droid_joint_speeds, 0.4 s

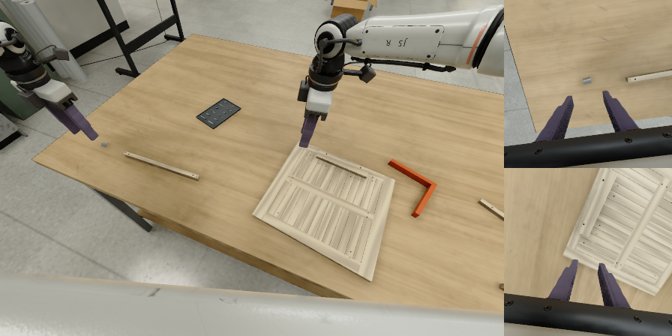R joints 100 17 -115 68 -71 73 -34, 563 -116 102, 0 1 -100, -99 17 1, 41. L joints 94 48 -120 39 -67 76 -31, 553 542 83, 0 0 -100, -31 -95 0, 60. Torso joints 335. Base. Head 4 55. Camera 142 5 533, 57 4 -82, 7 -100 0

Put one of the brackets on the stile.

[0.02, 0.07, -0.01, 0.07, -0.01, -0.01, 0.03, 0.68, -0.04, -0.11, 0.03, -0.12, 0.02, 0.03, -0.05, 0.53, 0.000, -0.002, 0.000, 0.005, 0.00, 0.00]
